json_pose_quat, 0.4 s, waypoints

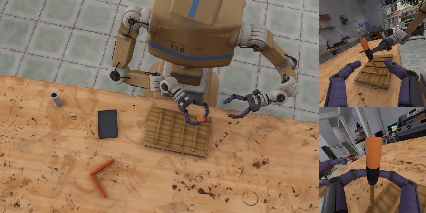R 411 111 169, 61 79 -6, 71 -58 -41, 23, tips 0 -20 130, 0 19 130. L 342 215 190, 38 -92 -9, -91 -35 -22, 56, tips 0 37 146, 0 -36 146. Base. Camera 995 -35 1742, -37 -4 -93, -16 99 2
{"right": {"position": [0.411, 0.111, 0.169], "rotation": [0.423, -0.706, -0.177, -0.539], "gripper": 0.023, "thumb": [0.000, -0.020, 0.130], "index": [0.000, 0.019, 0.130]}, "left": {"position": [0.342, 0.215, 0.190], "rotation": [0.313, 0.562, -0.476, 0.599], "gripper": 0.056, "thumb": [0.000, 0.037, 0.146], "index": [0.000, -0.036, 0.146]}, "base": [0.000, 0.000, 0.000]}

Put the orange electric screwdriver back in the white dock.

{"right": {"position": [0.418, 0.096, 0.173], "rotation": [0.413, -0.706, -0.180, -0.547], "gripper": 0.008, "thumb": [0.000, -0.006, 0.122], "index": [0.000, -0.003, 0.117]}, "left": {"position": [0.349, 0.219, 0.192], "rotation": [0.199, 0.524, -0.568, 0.603], "thumb": [0.000, 0.036, 0.146]}}
